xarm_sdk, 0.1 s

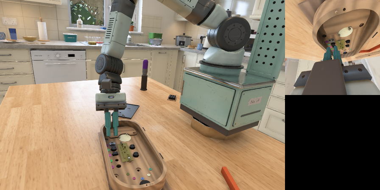R 445 -32 67, 15 55 -82, -97 25 0, 11. Camera 606 414 370, -47 -81 -35, -87 48 7
arm.set_servo_cartesian([445.3, -31.5, 67.2, -180.0, 34.9, -104.7])
arm.set_gripper_position(97)

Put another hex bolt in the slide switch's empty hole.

arm.set_servo_cartesian([442.1, -38.8, 96.2, -180.1, 33.7, -105.5])
arm.set_gripper_position(323)
